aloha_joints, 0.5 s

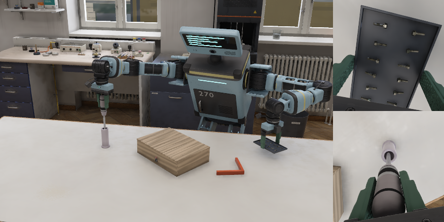R joints 132 40 -84 46 -93 105 11, 642 -437 1000, 0 0 -100, -8 -100 0, 33. L joints 130 88 -108 134 -96 84 -78, 347 387 826, -1 1 -100, -82 57 1, 96. Torso joints 345. Base. Camera 2055 584 1643, -84 -39 -37, -42 91 1
[2.273, 1.533, -1.886, 2.339, -1.684, 1.459, -1.366, 0.87, 2.306, 0.695, -1.466, 0.808, -1.620, 1.830, 0.194, 0.30, 0.345, 0.000, 0.000, 0.000]

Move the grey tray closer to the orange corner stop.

[2.300, 1.165, -1.875, 2.293, -1.610, 1.421, -0.817, 0.80, 2.416, 0.639, -1.472, 0.850, -1.572, 1.935, 0.302, 0.00, 0.346, 0.000, 0.000, 0.000]
